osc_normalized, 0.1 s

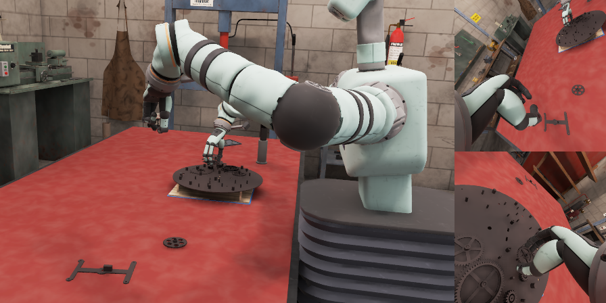R 494 -366 81, -1 1 -100, 48 88 0, 34, tips 13 16 105, 20 63 106, 5 62 106. L 490 280 311, 0 0 -100, -70 71 0, 7, tips 14 -25 90, 15 -53 91, 5 -37 62. Base. Camera 209 1106 501, 16 -96 -25, -98 -17 5

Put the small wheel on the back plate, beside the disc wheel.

[-0.001, -0.001, -0.015, 0.000, 0.000, 0.000, 0.25, 0.000, 0.000, 0.000, 0.000, 0.000, 0.000, 0.000, 0.000, 0.000, 0.000, 0.000, 0.000, 0.000, 0.000, 0.000, 0.83, 0.000, 0.000, 0.000, 0.000, 0.000, 0.000, 0.000, 0.000, 0.000, 0.000, 0.000, 0.000]
